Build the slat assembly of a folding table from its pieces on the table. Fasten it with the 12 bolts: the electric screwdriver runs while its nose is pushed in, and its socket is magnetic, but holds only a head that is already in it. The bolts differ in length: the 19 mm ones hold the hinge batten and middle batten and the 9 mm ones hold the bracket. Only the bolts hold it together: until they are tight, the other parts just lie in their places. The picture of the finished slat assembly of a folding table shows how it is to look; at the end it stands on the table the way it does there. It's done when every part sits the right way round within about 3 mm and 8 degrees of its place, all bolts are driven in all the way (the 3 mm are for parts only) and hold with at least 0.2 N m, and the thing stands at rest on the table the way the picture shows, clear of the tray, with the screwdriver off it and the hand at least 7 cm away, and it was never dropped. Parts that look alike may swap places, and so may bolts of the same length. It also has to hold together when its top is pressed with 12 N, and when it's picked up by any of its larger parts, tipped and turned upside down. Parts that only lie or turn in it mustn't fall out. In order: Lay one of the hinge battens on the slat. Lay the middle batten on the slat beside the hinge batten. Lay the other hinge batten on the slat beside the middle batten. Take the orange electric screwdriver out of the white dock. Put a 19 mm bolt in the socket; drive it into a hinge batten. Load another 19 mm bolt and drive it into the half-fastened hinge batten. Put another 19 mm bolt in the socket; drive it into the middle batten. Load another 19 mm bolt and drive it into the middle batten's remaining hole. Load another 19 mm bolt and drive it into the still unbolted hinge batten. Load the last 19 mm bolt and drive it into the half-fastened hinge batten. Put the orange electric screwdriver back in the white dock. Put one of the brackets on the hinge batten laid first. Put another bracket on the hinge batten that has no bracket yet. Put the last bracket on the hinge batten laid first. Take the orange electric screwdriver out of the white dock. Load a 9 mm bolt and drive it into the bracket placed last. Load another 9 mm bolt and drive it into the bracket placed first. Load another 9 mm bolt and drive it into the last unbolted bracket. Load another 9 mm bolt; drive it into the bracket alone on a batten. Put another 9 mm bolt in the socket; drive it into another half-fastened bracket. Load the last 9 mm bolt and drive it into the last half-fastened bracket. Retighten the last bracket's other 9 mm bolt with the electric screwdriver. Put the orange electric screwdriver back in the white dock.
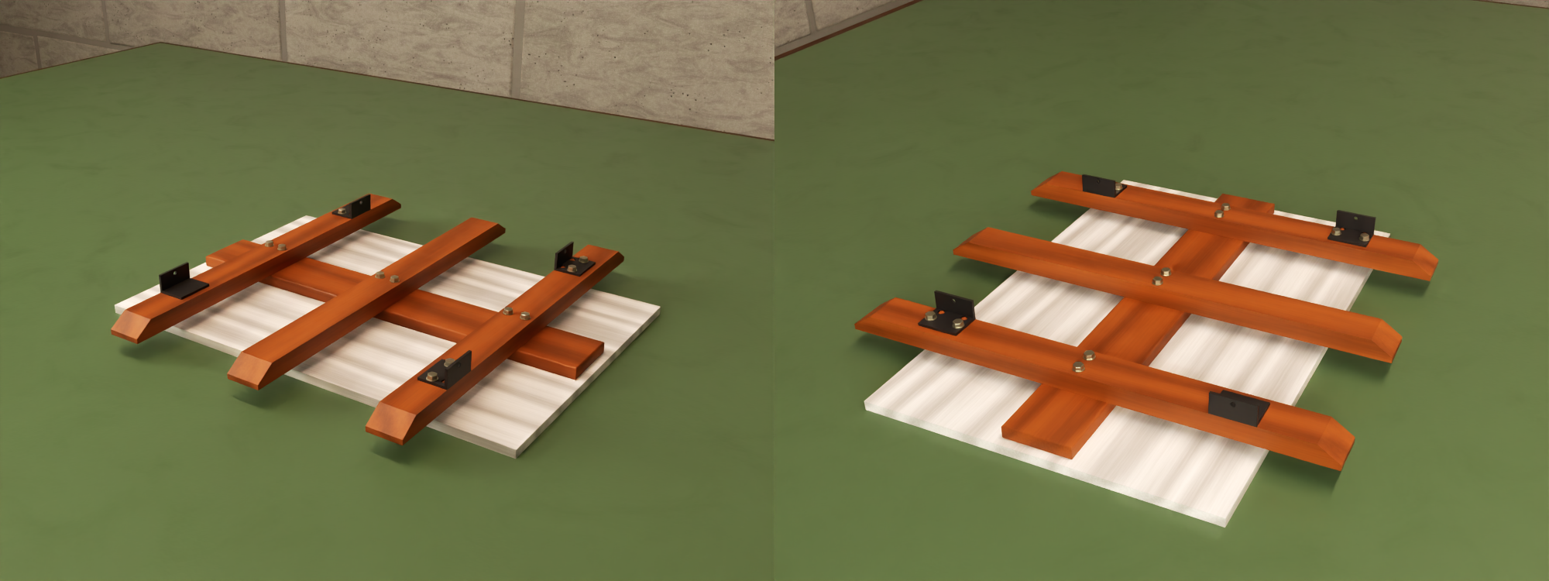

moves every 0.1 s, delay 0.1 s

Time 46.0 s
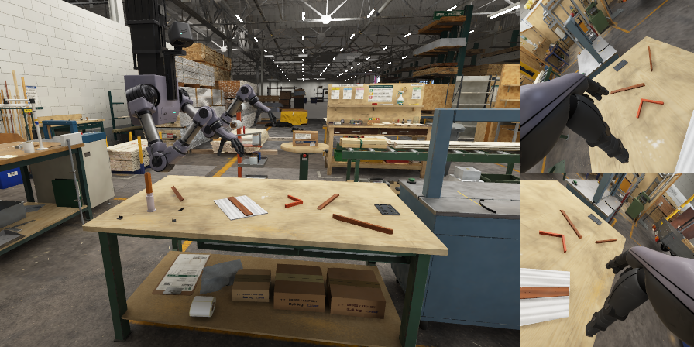C515 R461565604499600500599501484096t515488623i526605624m505606625r484606622l460602603e381571586 L505536687500600500401500515096t515512623i526395624m505394625r484394622l460398603e427545686

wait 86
Lr500501500
Lr502518501l501505503
Lr504548490l507532506
Lr505562461l512559488
Lr503544449l511556462
Ll505530452
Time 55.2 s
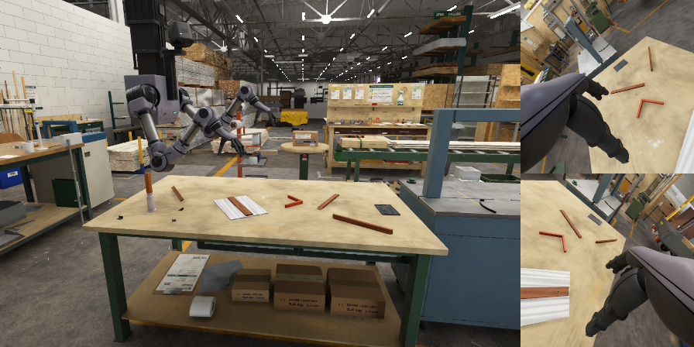C515 R461565604499600500599501485096t515488623i526605624m505606625r484606622l460602603e381571586 L505536687500600500401500515096t515512623i526395624m505394625r489453598l470446602e427545686

Lr500502480
Lr500500492l500500490
Ll500500497
hold
hold
hold
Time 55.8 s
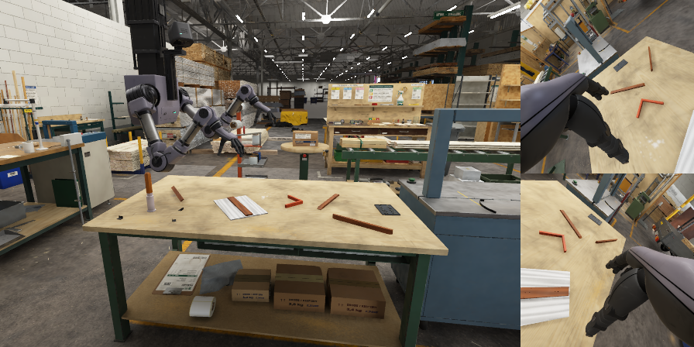C515 R461565604499600500599501484096t515488623i526605624m505606625r484606622l460602603e381571586 L505536687500600500401500515096t515512623i526395624m505394625r489460566l473463560e427545686

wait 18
R500500500501500500500
R501500502503501500500
R502499504506502499500
R503498506509504499500
R504498507513506499500
R505497509517507500500
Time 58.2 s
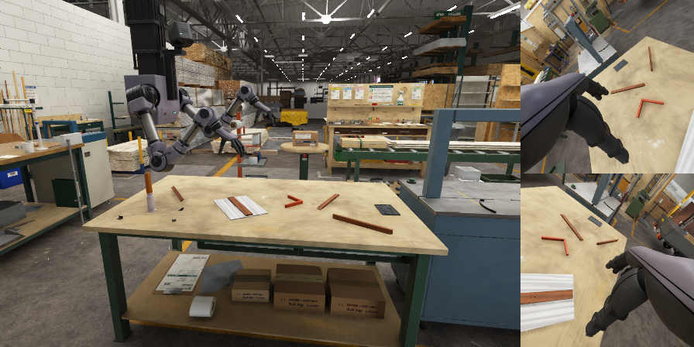C515 R461564606500600508598501482096t515488623i526605624m505606625r484606622l460602603e381570585 L505536687500600500401500515096t515512623i526395624m505394625r489460566l473463560e427545686

R505495510521508501500
R505492511524510501500
R505489511528513503500
R505486510532514505500
R506482508535516507500
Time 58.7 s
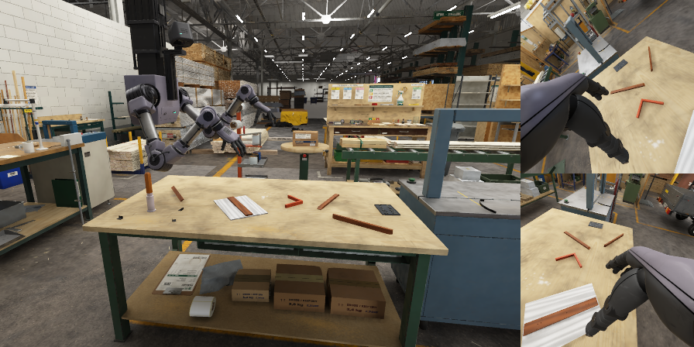C515 R464561613502590544594513468096t515488623i526605624m505606625r484606622l460602603e382568579 L505536687500600500401500515096t515512623i526395624m505394625r489460566l473463560e427545686

R506477505537517509500
R506472502539519513500
R506468497542520516500
R507465491543521519500
R508463486544520521500
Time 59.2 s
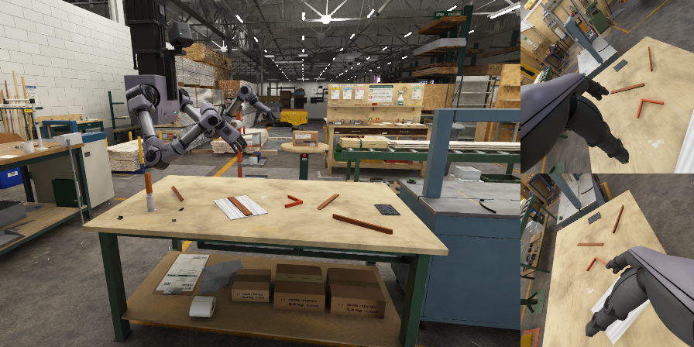C515 R467547617511545588575554463096t515488623i526605624m505606625r484606622l460602603e381562570 L505536687500600500401500515096t515512623i526395624m505394625r489460566l473463560e427545686

R509460480545520523500
R509459474546520525500
R509460468545518527500
R510461464544516527500
R510462461544514527500
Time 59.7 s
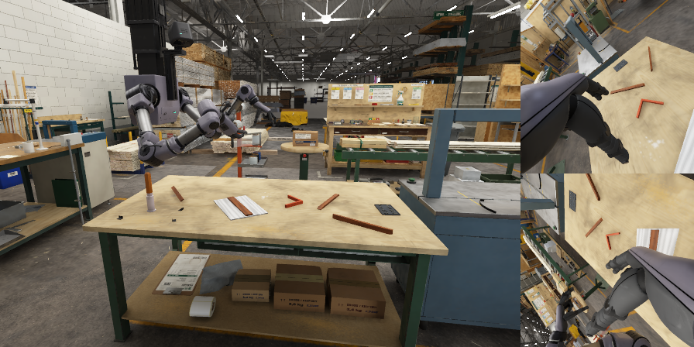C515 R473522604543477588530595510096t515488623i526605624m505606625r484606622l460602603e379554558 L505536687500600500401500515096t515512623i526395624m505394625r489460566l473463560e427545686

R508464459543513527500
R507467458541511526500
R506471459538508523500
R505474460536506521500
R503477463532505519500
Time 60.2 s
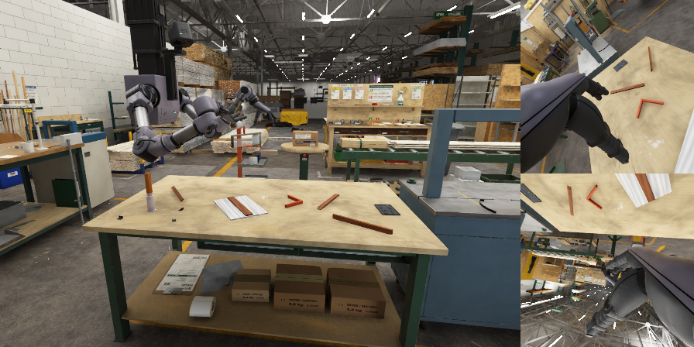C515 R478505584571455554499576565096t515488623i526605624m505606625r484606622l460602603e378548552 L505536687500600500401500515096t515512623i526395624m505394625r489460566l473463560e427545686

R502481467528504517500
R501485472524503513500
R500488478519502510500
R500491483515501507500
R500493489509500505500
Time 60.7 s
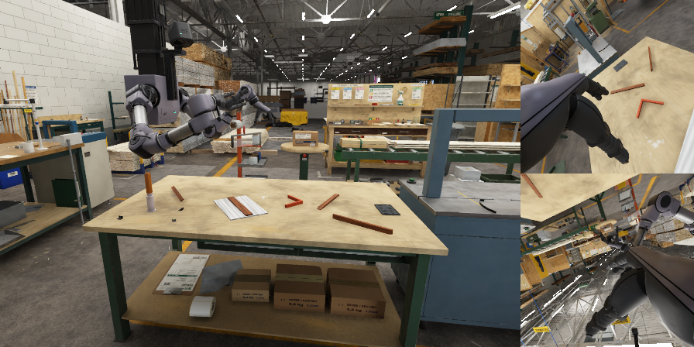C515 R480495566587459528487535593096t515488623i526605624m505606625r484606622l460602603e376544548 L505536687500600500401500515096t515512623i526395624m505394625r489460566l473463560e427545686

R501497495505500502500
hold
hold
hold
hold
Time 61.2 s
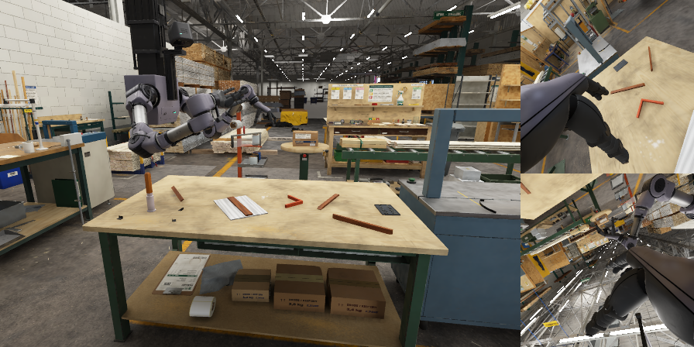C515 R480493563589460524486526595096t515488623i526605624m505606625r484606622l460602603e376543548 L505536687500600500401500515096t515512623i526395624m505394625r489460566l473463560e427545686

hold
L501502503
L504509510500501500500
L508518520
L512526530500502499500
L514531537500503499500t500498501i500502501m500502500
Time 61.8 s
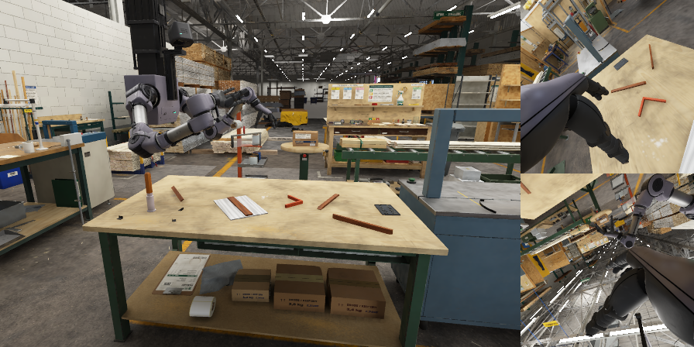C515 R480493563589460524486526595096t515488623i526605624m505606625r484606622l460602603e376544548 L507541692500600500401500516096t515512623i526395624m505394625r489460566l473463560e428548690

L513533541500503499500t500495502r500500499l500500499
L509532541500503500500t500486503i500507502m500507501r500500497l500500498
L506532543500503500500t501469504i499516504m500517501l500500497
L504529543500503499500t501469503i499516503m500517500r500500497
L502528545500503499500t502461498i499520502m500520499r500500497l500500497
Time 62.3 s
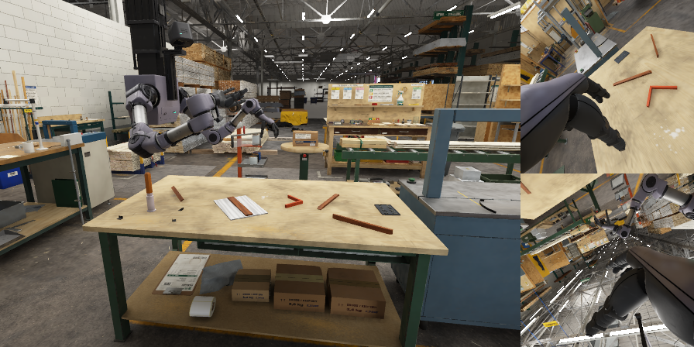C515 R480493563589460524486526595096t515488623i526605624m505606625r484606622l460602603e376543548 L512557713500600500402500522069t515491628i525406628m505406626r489460564l473463558e427558713

L499525545500503500500t501477495i499513499m500512498r500500497
L496523546500503500500t499520497i500497497m500496500r500500499l500500499
L494524544500503500500t498516499i500503497m500506500r500500505l500500504
L493531538500503500500t499517499i500501498m500503500
L494539526499502501500t500505499i500502499m500503500r500500504
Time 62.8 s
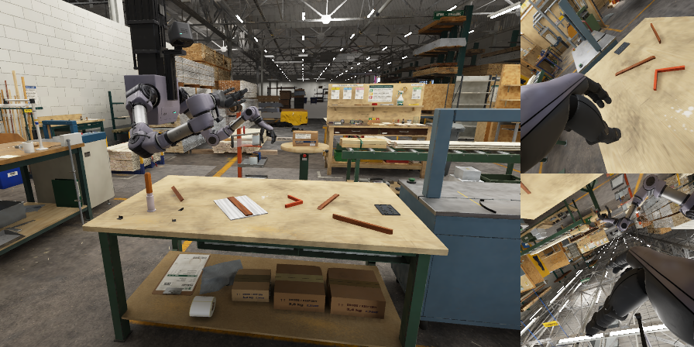C515 R480493563589460524486526595096t515488623i526605624m505606625r484606622l460602603e376543548 L511570736500600501404500527048t515483625i524419626m505419626r489460564l473463558e420563740

L498546511t500508500i500495500m500494500
L501551502t500502500i500499500m500499500
L500552498t500503500i500498500m500497500
L498553498t500499500m500501500
L497552499i500501500
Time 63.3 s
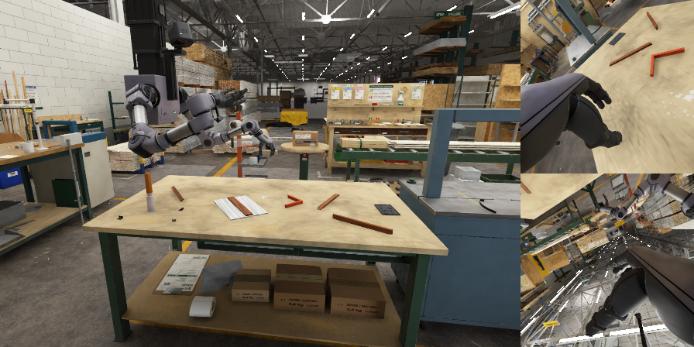C515 R480493563589460524486526595096t515488623i526605624m505606625r484606622l460602603e376543548 L510594740499600500404499529055t515488624i524418625m505418625r489460566l473463559e411568746

L497554499t500497500i500503500m500503500
L499554500t500495500i500505500m500505500
L501552500t500493499i500503499m500503499
L502543500t501478496i499510499m500510498r500500497l500499498
L501534501t503464489i499518497m500517495l500500497
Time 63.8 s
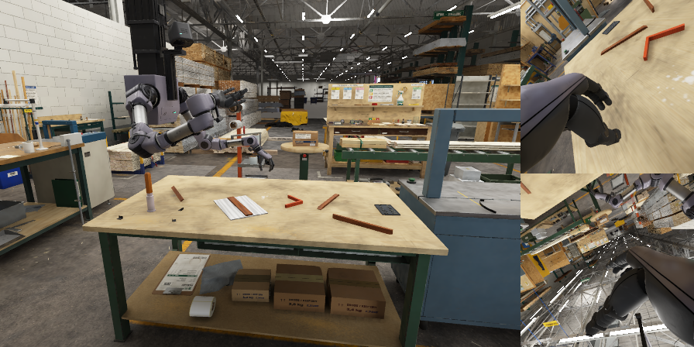C515 R480493563589460524486526595096t515488623i526605624m505606625r484606622l460602603e376544548 L509621740499600500404499529044t515482624i523423625m505423625r489460566l473463559e406571742

L500518501t504461484i498522495m500521493r500500497
Lt499513503i500497501m500497502r500500499l500501500
Lt497528509i501488503m500489505r500500503l500500503
hold
hold
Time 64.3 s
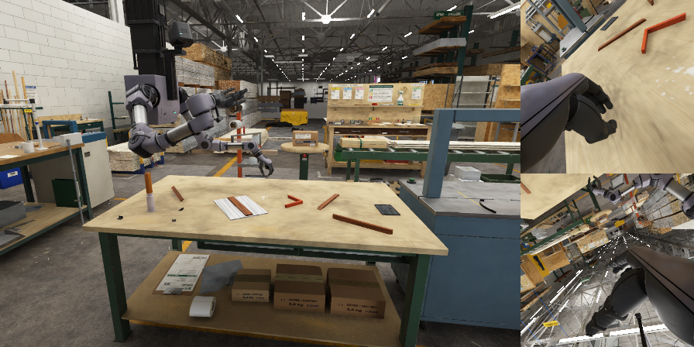C515 R480493563589460524486526595096t515488623i526605624m505606625r484606622l460602603e376544548 L509628741499600500404499529029t515473623i523429625m505429625r489460565l473463559e407571740

B503500498
B511501494
B523502488
B535502481
B546503475
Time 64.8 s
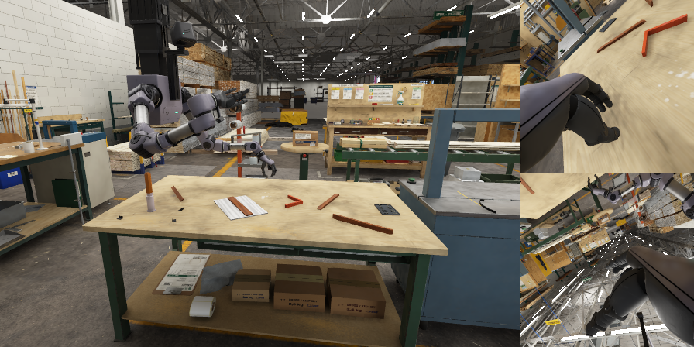C515 R483494560589460522488526596096t515488623i526605624m505606625r484606622l460602603e378544547 L516628737499600500405499531038t514480624i523427625m505427625r489460566l473462560e412571739

B553503471
B561503467
B567503464
B570503462
B571503461
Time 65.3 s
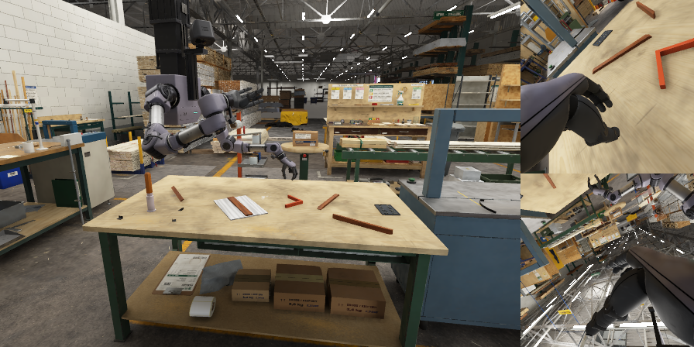C515 R500493542591460512499526597096t515488623i526605624m505606625r484606622l460602603e392544541 L552628714499600500409500541038t514480624i523427625m505427625r489460566l473462560e446571729

B570503462
B567503464
B562503466
B555503470
B546503475
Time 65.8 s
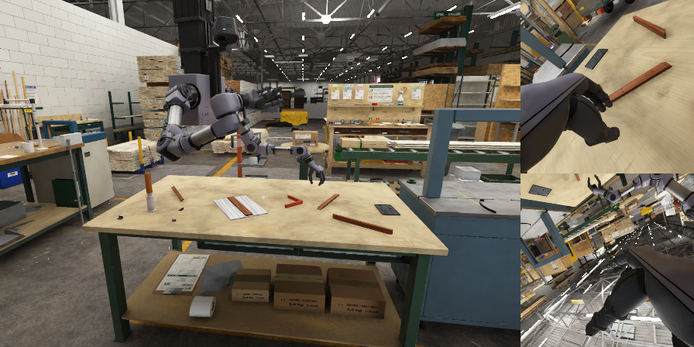C515 R516493519592460500511526596096t515488623i526605624m505606625r484606622l460602603e409543532 L590627683499600500415500553038t514480624i523427625m505427625r489460566l473462560e488571711

B536502480
B524502487
B513501493
hold
hold
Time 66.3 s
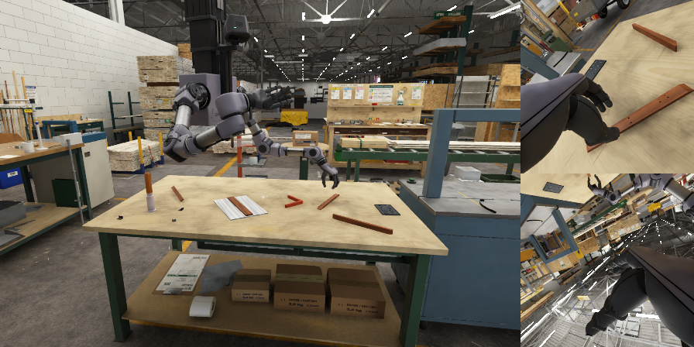C515 R521493509592460495516526595096t515488623i526605624m505606625r484606622l460602603e417544527 L604627668499600500418499557038t514480624i523427625m505427625r489460566l473462560e506571700

hold
hold
hold
hold
hold
hold
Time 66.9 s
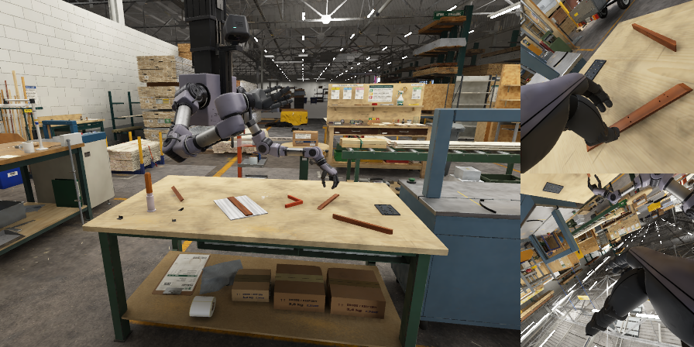C515 R521493509592460495516526595096t515488623i526605624m505606625r484606622l460602603e417544527 L604628669499600500418500557038t514480624i523427625m505427625r489460566l473462560e506571700

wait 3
R500503500 L500503500
R500507500e500507500 L500507500e500507500
R500510500 L500510500e500511500
R500507500
hold
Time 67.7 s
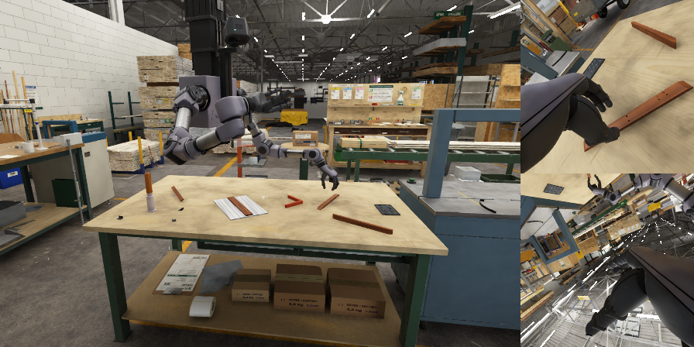C515 R521497509592460495516526595096t515488623i526605624m505606625r484606622l460602603e417546527 L604631669499600500418499557038t514480624i523427625m505427625r489460566l473462560e506573700

hold
L500501500
hold
hold
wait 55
L502509499
